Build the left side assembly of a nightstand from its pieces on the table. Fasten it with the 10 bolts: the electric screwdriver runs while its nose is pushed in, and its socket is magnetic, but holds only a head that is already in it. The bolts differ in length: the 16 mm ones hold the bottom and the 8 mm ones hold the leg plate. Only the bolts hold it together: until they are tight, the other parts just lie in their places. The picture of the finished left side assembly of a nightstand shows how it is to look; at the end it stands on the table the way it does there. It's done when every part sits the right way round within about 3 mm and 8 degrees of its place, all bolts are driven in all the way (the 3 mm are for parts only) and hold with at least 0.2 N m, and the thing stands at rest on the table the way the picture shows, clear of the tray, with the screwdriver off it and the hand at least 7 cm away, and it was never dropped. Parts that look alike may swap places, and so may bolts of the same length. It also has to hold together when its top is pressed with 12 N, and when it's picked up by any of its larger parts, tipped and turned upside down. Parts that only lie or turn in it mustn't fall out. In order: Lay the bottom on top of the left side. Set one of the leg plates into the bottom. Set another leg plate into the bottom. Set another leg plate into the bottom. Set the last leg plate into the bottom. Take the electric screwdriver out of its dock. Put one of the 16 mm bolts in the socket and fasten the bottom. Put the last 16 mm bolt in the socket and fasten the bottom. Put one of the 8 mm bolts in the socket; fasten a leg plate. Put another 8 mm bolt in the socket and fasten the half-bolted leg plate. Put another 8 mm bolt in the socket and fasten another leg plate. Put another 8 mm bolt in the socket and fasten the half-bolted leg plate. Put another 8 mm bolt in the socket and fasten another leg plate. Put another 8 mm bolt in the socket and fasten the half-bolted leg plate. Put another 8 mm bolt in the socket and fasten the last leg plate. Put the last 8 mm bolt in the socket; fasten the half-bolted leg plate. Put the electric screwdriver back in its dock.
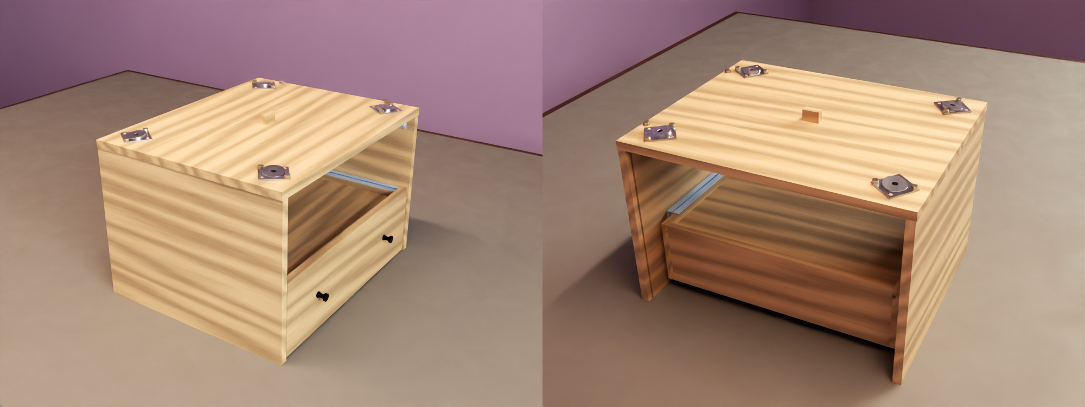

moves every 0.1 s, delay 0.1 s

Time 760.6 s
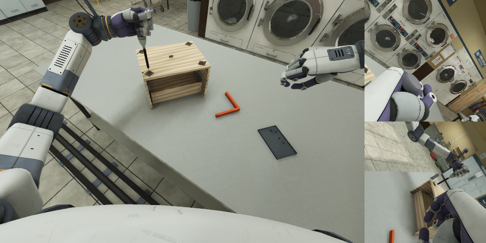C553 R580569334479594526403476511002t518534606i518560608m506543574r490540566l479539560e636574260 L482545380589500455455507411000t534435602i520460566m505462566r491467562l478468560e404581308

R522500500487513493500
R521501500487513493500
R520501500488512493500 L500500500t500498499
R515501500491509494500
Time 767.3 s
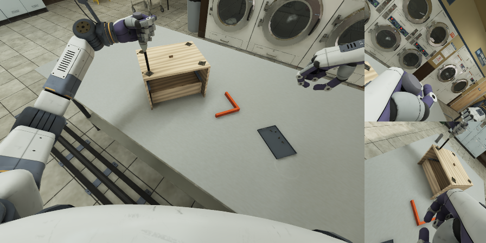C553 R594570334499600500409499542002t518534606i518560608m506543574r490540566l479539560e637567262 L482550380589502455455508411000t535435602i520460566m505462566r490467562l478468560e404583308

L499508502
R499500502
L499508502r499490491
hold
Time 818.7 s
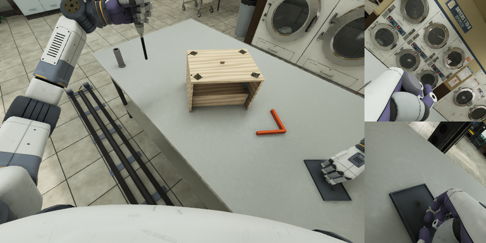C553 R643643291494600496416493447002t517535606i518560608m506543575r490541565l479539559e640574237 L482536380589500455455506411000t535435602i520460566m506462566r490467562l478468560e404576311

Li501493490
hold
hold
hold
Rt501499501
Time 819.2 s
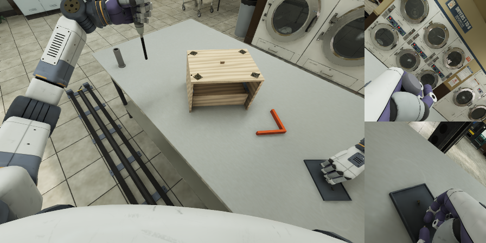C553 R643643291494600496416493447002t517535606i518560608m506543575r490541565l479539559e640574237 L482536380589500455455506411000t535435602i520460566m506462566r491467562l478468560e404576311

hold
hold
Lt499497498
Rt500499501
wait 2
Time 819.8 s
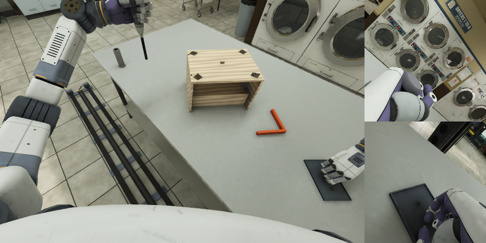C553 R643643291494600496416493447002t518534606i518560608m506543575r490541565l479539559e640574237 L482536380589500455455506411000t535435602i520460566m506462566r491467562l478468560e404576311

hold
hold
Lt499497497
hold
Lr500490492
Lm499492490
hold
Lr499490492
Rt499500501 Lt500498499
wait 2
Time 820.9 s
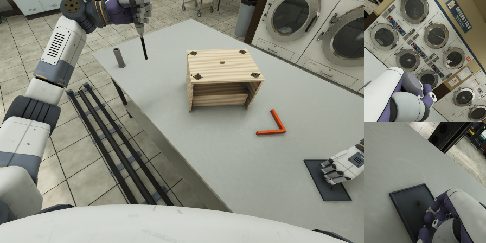C553 R643643291494600496416493447002t518534606i518560608m506543575r490541565l479539559e640574237 L482536380589500455455506411000t534434601i520460566m505462567r491467563l478468560e404576311

hold
Lt499498499m500493490
Lr498490491
hold
hold
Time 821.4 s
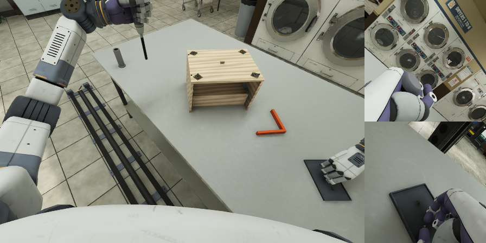C553 R643643291494600496416493447002t517534607i518560608m506543575r490541565l479539559e640574237 L482536380589500455455506411000t535434602i520460566m505462567r491467563l478468560e404576311

Rt501499501
hold
hold
Lm500493489
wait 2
Rt500499500 Lt499499499
hold
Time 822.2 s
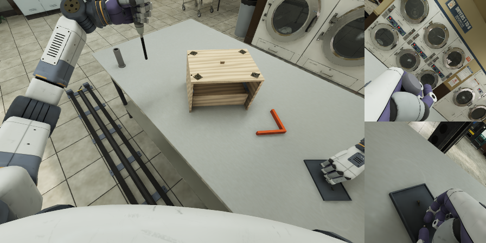C553 R643643291494600496416493447002t518534607i518560608m506543575r490541565l479539559e640574237 L482536380589500455455506411000t535435602i520460566m505462566r490467562l478468560e404576311

Li501493489
Lt499498499
Lr499490492
Rt500500501
Ll499490489
hold
Li501493490
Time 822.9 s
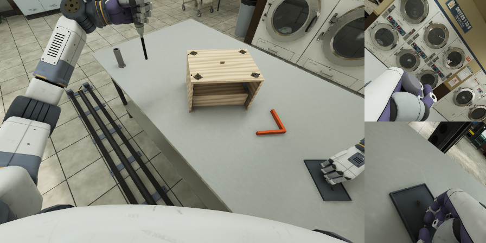C553 R643643291494600496416493447002t517534606i518560608m506543575r490541565l479539559e640574237 L482536380589500455455506411000t534435602i520461566m505462566r491467562l478468560e404576311

hold
hold
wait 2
Rt501500500 Lt500497498
Rt500500499
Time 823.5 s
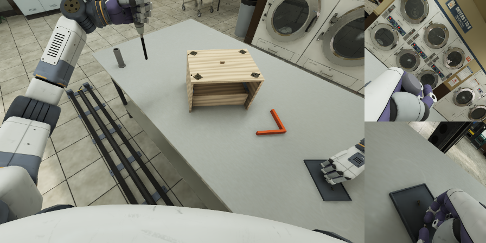C553 R643643291494600496416493447002t518534607i518560608m506543575r490541565l479539559e640574237 L482536380589500455455506411000t534435602i520461566m505462566r491467563l478468560e404576311

Lm501492490l500490488
hold
Rt500500501
Lr499490491
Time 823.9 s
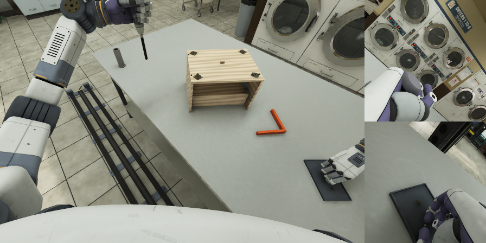C553 R643643291494600496416493447002t518534606i518560608m506543575r490541565l479539559e640574237 L482536380589500455455506411000t535435602i520461566m506462567r491467563l478468560e404576311

hold
Li500493490m500493490
hold
Lm499493490
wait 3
Li501493490l499490488
Lt499498499
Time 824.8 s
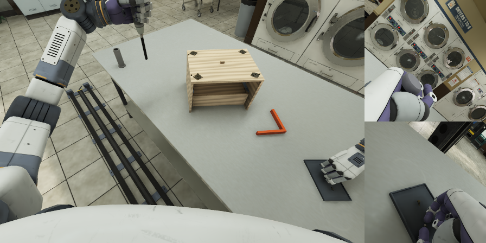C553 R643643291494600496416493447002t518535606i518560608m506543575r490541565l479539559e640574237 L482536380589500455455506411000t535435602i520460566m505462567r491467562l478468560e404576311

hold
Rt499499500
hold
hold
Lm500493489
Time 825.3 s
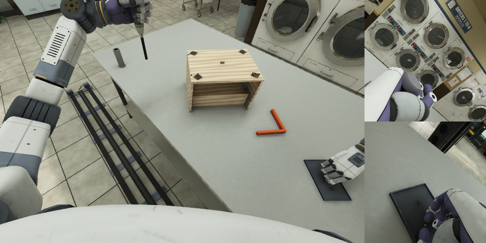C553 R643643291494600496416493447002t517534606i518560608m506543575r490541565l479539559e640574237 L482536380589500455455506411000t535435602i520460566m505462567r491467562l478468560e404576311

Rt501500500
hold
hold
hold
hold
Ll500490488
hold
hold
hold
hold
Lt499497498
Li501493491r499490492
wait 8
Lt499498499
hold
hold
hold
Li501493490
hold
hold
hold
Lm500492490
hold
hold
hold
hold
hold
hold
hold
Ll499490488
hold
Li500493490
hold
hold
Lr498490491
Li501493490m500493489
hold
hold
Lr499490491
hold
hold
hold
Lt499498498
Ll500490488
hold
hold
hold
hold
Lt500498499
Li501493490r499490492
hold
hold
hold
hold
R500500500500501500500
R499500500500504500500 Lt499498499
R499500499500506500500
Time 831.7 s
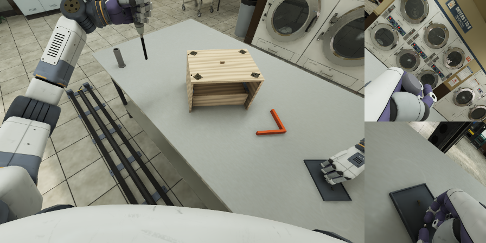C553 R643643291494600496416493447003t518534606i518560608m506543575r490541565l479539559e640574237 L482536380589500455455506411000t535435602i520460566m506462566r491467562l478468560e404576311

R499500499500506500500
R499500499500505500500
R499500500500504500500
hold
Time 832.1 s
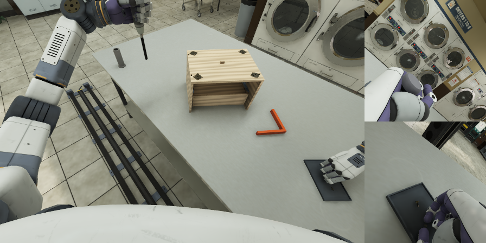C553 R642643291494600497412493454003t518534606i518560608m506543575r490541565l479539559e641573236 L482536380589500455455506411000t535435602i520460566m506462566r491467562l478468560e404576311

R500500500500501500500
Lr500490491
hold
hold
hold
hold
Lr499490491
hold
hold
Lr498490492
hold
Lt500497499
hold
hold
hold
Lt499497498
hold
hold
hold
hold
Lr499490491
hold
hold
hold
hold
Lt499497497
hold
hold
Lm499493490
Lt499498499
Ll499490489
hold
hold
hold
hold
Lt499498499
hold
Lm500493489
Ll500490488
hold
Li501493489
hold
hold
hold
Lm500492490
hold
hold
Lr499490492
Li501493490
hold
hold
hold
hold
Lm501493489l499490488
hold
hold
hold
hold
Lm500493489
Lt499498498i500493490
hold
Lm499493490
hold
Ll500490488
Li501493490
Lt500499499
hold
Lr499490491
Lt499498500
hold
hold
hold
hold
Lm500493490
hold
Lt500497498
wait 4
Lt499497498
hold
hold
hold
Lm501493490
hold
hold
Lt499497497
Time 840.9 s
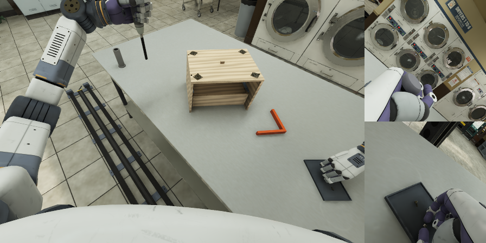C553 R642643291494600497411493456003t518534606i518560608m506543575r490541565l479539559e641573235 L482536380589500455455506411000t535435602i520460566m506462566r491467562l478468560e404576311

hold
Lm500493490
hold
Lt499498499l499490488
Lm499493490
R500499499t500499500i500501500
R500494499
R500490500500501500500 Li501493491
R499490500500503500500
R499493500500504500500 Lt499498499
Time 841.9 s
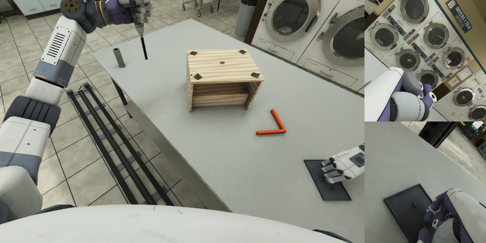C553 R642641291494600497410493456004t518533606i518560608m506543575r490541565l479539559e641571235 L482536380589500455455506411000t534434601i520460566m505462566r491467562l478468560e404576311

R499500499500506500500 Lr498490492
R500507499500506500500
R500508499501505500500
R500507500501504500500 Lt500498499l500490488
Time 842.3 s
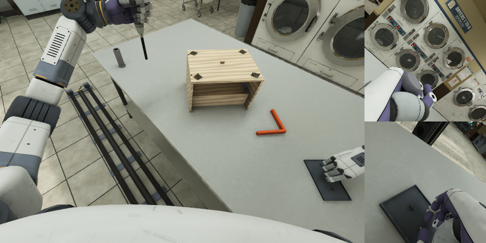C553 R642640291494600497408493462004t518533606i518560608m506543575r490541565l479539559e642569233 L482536380589500455455506411000t534434601i520460566m505462567r490467562l478468560e404576311

R500505500500503500500
R500504500 Li501493490r499490492
R500502500500501500500 Lt499498499m500493490
hold
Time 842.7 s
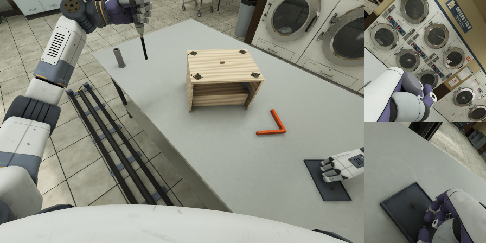C553 R642643291493600498406493467004t518533606i518560608m506543575r490541566l479539559e642570233 L482536380589500455455506411000t535435602i520460566m505462567r490467563l478468560e404576311

hold
hold
hold
Lr499490491
hold
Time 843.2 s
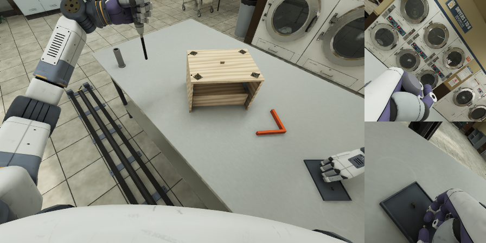C553 R642643291494600498406493468004t518533606i518560608m506543575r490541565l479539559e642570233 L482536380589500455455506411000t535435602i520460566m505462567r490467563l478468560e404576311

Rt499500501
hold
hold
Rt500500501 Lm501493489
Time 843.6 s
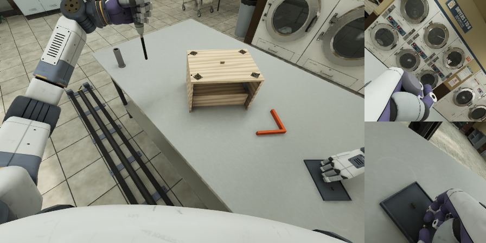C553 R642643291494600498406493468003t517533606i518560608m506543575r490541565l479539559e642570233 L482536380589500455455506411000t535435602i520460566m505462567r491467562l478468560e404576311

hold
hold
Rt501499501
hold
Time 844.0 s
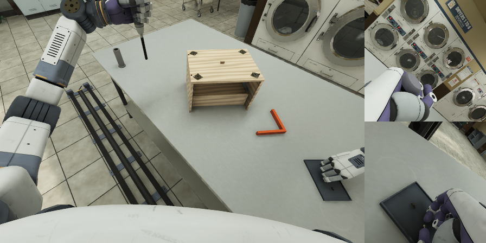C553 R642643291494600498406493468003t517534606i518560608m506543575r490541565l479539559e642570233 L482536380589500455455506411000t535435602i520460566m506462566r491467562l478468560e404576311

Lm500493490
hold
hold
hold
Lm499493490
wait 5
Rt500499501
hold
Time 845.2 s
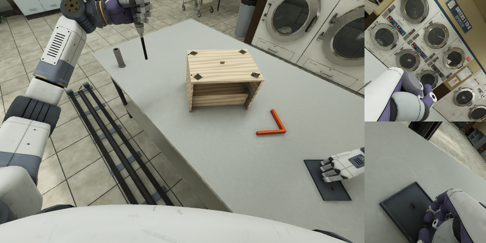C553 R642643291494600498406493468003t517534606i518560608m506543575r490541565l479539559e642570233 L482536380589500455455506411000t535435602i520460566m505462567r491467562l478468560e404576311

Lt499498498
hold
Rt501498501 Lr500490492
hold
Rt501498500
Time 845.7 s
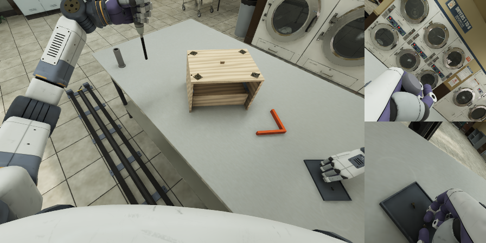C553 R642643291494600498406493468003t517533607i518560608m506543575r490541565l479539559e642570233 L482536380589500455455506411000t534435601i520460566m505462567r491467562l478468560e404576311

Rt500501500 Lm500493489
Rt499501499
Lt499498499r499490491
Ll499490488
hold
Lt500498500r498490492
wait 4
Lt499497498
Lr499490491
hold
Ll500490488
Lt499497497
hold
hold
hold
Li500493490
Lt499498499
hold
Lm501492490
hold
hold
hold
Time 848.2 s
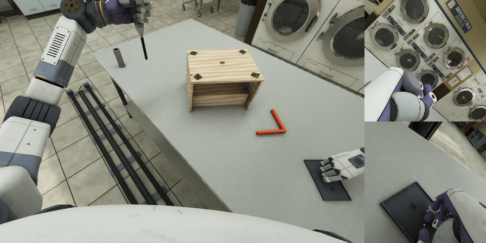C553 R642643291494600498406493468004t517533606i518560608m506543575r490541565l479539559e642570233 L482536380589500455455506411000t534435602i520460566m505462566r491467562l478468560e404576311

hold
Li501493489m500493490
hold
Lt499499499
Lm499493489
hold
hold
hold
Lt500498499i501493490
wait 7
Lt499497499
Lm500492490
hold
Ll499490488
Lr499490492
hold
hold
hold
hold
Lt499497498
hold
hold
Ll500490488
hold
Lt499497497m501493489
hold
hold
hold
Lm500493489
hold
Lt500498499
hold
Lm499493489
hold
hold
Lt499498499
Lr499490491
hold
hold
hold
Li501493491
hold
hold
hold
Lm500492490
hold
hold
hold
hold
hold
Ll499490488
hold
hold
hold
hold
hold
hold
Lm500493489
hold
Ll500490488
Li500493490r498490492
hold
hold
Li501493490
hold
hold
Lr499490492
hold
hold
hold
hold
hold
Lr499490491
hold
hold
hold
hold
hold
Li501493490
hold
Lt499499499
hold
hold
Lt499498499
hold
hold
hold
R500497499 L500497500
R500492499 L500493500
R500484500 L500487499
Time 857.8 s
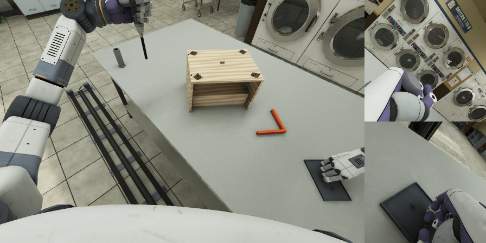C553 R642642291494600498406493468004t517533606i518560608m506543575r490541566l479539559e642570233 L482535380589500455455506411000t534435602i520460566m505462566r491467562l478468560e404576311

R500475500 L500480499
R500473500 L500478499
R500479499 L500482500l499490488
R500487500 L500489500r500490492
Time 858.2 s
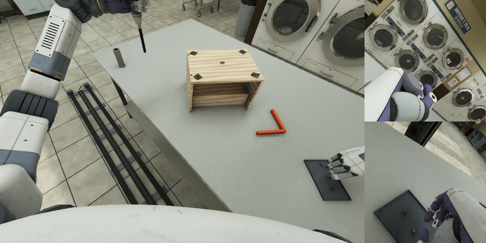C553 R642634291494600498406493468004t517533606i518560608m506543575r490541566l479539559e643562232 L481528380589500455455507411000t534435602i520460566m505462566r491467562l478468560e405572312

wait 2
Lt500497499
hold
Lr499490491
hold
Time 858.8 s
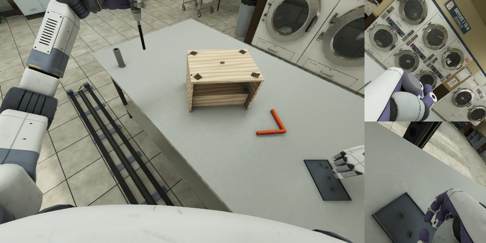C553 R642631291494600498406493468004t517533606i518560608m506543575r490541566l479539559e644560231 L481526380589500455455506411000t535435602i520460566m505462566r491467563l478468560e405571313

B500501497
Lr498490492l500490488 B502502491
Lt499497498 B504503483
B505505475
B506507467
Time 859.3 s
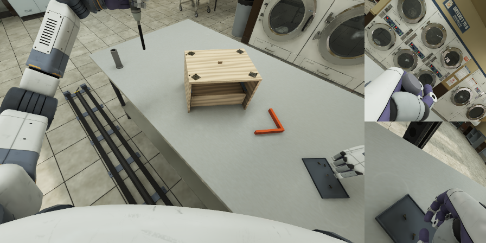C553 R642631291494600498406493468004t517533606i518560608m506543575r490541566l479539559e644560232 L481526380589500455455507411000t535435603i520460566m505462566r491467563l478468560e405571313

B508509460
R500499499 B510511452
Lr499490491 B511514445
Lt499497497 B512516439
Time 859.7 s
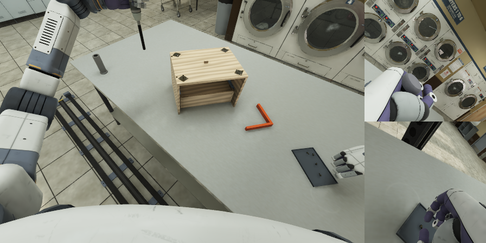C553 R642631291493600498406493468004t517533606i518560608m506543575r490541566l479539559e644559232 L481526380589500455455507411000t535435602i520460566m505462566r490467563l478468560e405571313

B513518435
B512520430
B512522424
B512524420
